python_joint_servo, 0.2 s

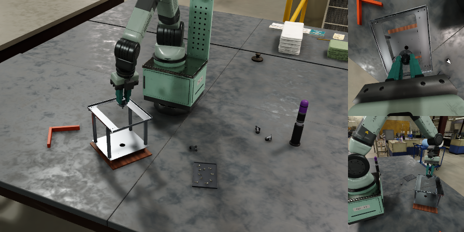R joints -15 31 -14 105 -3 52 -52, 446 -34 257, -11 -17 -98, -84 55 0, 23. Camera 1627 648 1026, -79 -31 -53, -39 92 4
arm.servo_j([-0.258, 0.535, -0.243, 1.831, -0.055, 0.903, -0.915])
arm.gripper.move(0.023)

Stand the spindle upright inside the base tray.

arm.servo_j([-0.240, 0.549, -0.236, 1.826, -0.053, 0.892, -0.944])
arm.gripper.move(0.000)
